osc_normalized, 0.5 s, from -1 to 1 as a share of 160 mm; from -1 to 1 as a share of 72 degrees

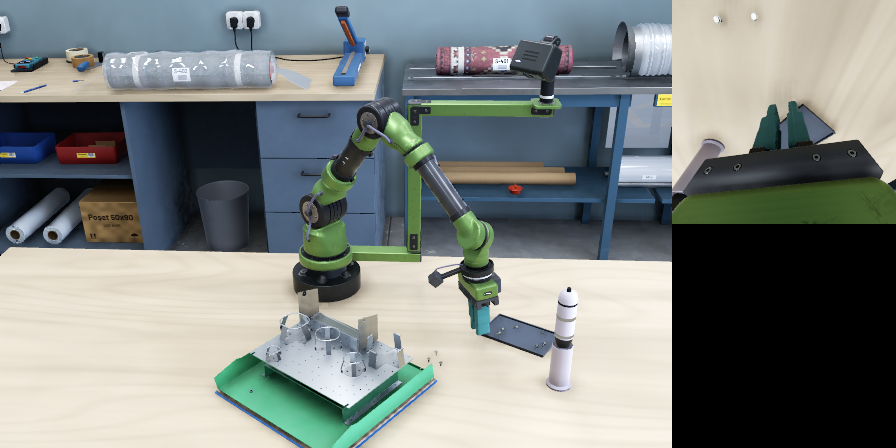R 232 363 46, -2 9 -100, -93 -37 -1, 15. Camera 1553 246 907, -90 -13 -42, -12 99 -4

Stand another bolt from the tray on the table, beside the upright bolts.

[-0.338, 0.457, -0.023, -0.066, -0.011, -0.242, 0.68]
